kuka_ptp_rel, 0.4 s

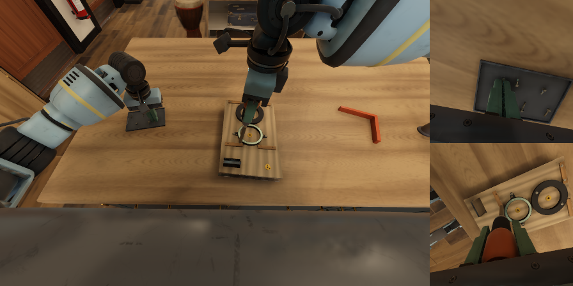R joints 132 28 -87 108 -79 93 5, 459 -81 197, 0 2 -100, 97 -26 0, 37. L joints 92 34 -60 82 65 -98 50, 586 244 15, 0 0 -100, -18 98 0, 2. Torso joints 348. Base. Camera 202 1 473, 51 1 -86, 1 -100 0

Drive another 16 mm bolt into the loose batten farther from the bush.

R: PTP_REL {A1 -0.79, A2 0.08, A3 -0.45, A4 0.33, A5 -0.90, A6 -0.60, A7 0.12}
R: GRIP(0.3)
L: GRIP(0.2)
